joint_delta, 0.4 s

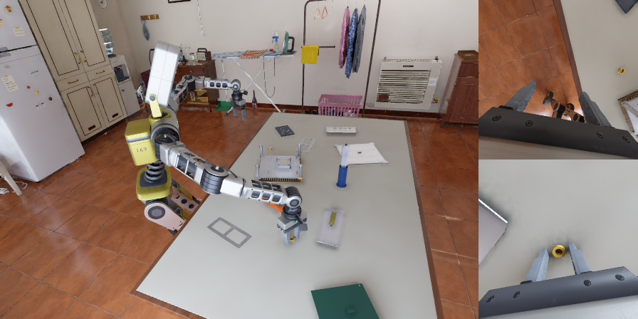R joints 80 63 -105 54 -79 68 -117, 462 -543 12, 0 0 -100, -95 -30 0, 40. L joints 114 55 -123 77 -74 80 39, 504 390 176, 1 0 -100, 37 -93 1, 84. Torso joints 365. Base. Camera 137 -1268 873, 17 84 -52, 96 -25 -9

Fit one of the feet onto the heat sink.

R504503501504498503502470 B500500500
